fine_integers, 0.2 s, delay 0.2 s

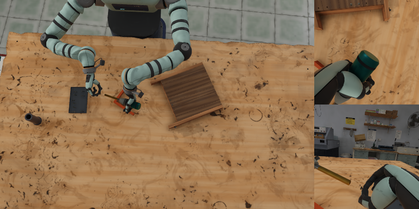R 646 -129 112, 46 54 -71, 87 -44 23, 0, tips 15 34 90, 16 43 91, 5 36 58. L 737 17 147, 83 -40 -39, 30 -28 91, 0, tips 15 -44 99, 20 -44 104, 4 -34 99. Base. Camera 1035 175 1466, -25 -1 -97, -5 100 1
64583,-12865,11154,-22620,-15294,-10870,0,1470,3359,9022,1591,4346,9143,528,3639,5821,73666,1681,14727,18082,9935,7996,0,1459,-4353,9920,1985,-4426,10430,420,-3404,9945,0,0,0

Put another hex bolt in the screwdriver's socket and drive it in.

64721,-12376,11275,-22662,-15474,-11242,0,1481,3527,8934,1599,4179,9049,519,3641,5877,73617,1678,14808,18107,9949,7973,0,2449,-5930,8939,1563,-2531,9387,418,-3329,9923,0,1,1
